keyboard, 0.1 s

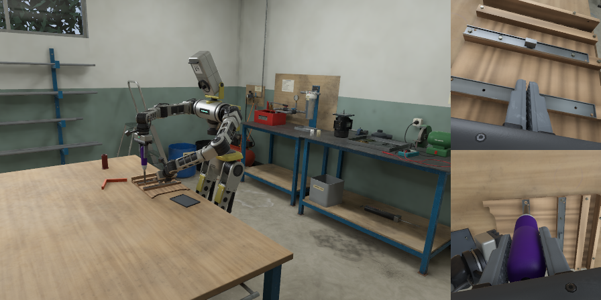R -447 488 1731, -1 100 -1, -71 0 70, 33. L -365 657 1786, -46 62 64, 81 0 58, 3. Base. Camera 708, 1 25 97, 100 -3 0

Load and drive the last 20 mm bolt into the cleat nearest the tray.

R> f1 s1 x10 L> z4
